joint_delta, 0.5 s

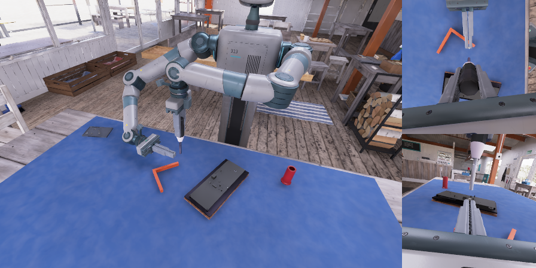R joints 34 60 -72 84 -3 59 -130, 517 -239 90, 17 99 -1, 99 -17 0, 2. L joints 88 -8 -84 82 -93 96 -3, 526 -194 247, 0 0 -100, -100 6 0, 32. Torso joints 732. Base. Camera 1121 57 726, -77 -20 -61, -29 96 4

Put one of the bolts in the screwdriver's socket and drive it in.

R503482500518496465505503 L501500500500500501501490 B500500500
